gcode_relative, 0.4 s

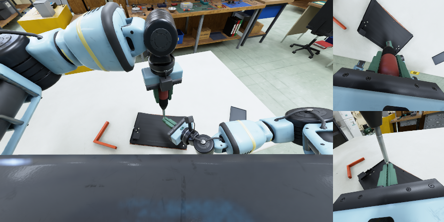R 413 4 897, 68 68 -27, 71 -71 0, 2. L 422 12 1050, -1 0 -100, 31 -95 0, 36. Base. Head 0 56. Camera 152 0 1364, 56 0 -83, 0 -100 0

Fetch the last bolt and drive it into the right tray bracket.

T1 G91 G1 X0.0 Y0.0 Z0.0 A0.0 B0.0 C0.0 S0.0
T2 G91 G1 X0.4 Y0.5 Z-3.5 A0.1 B0.1 C1.0 S0.2
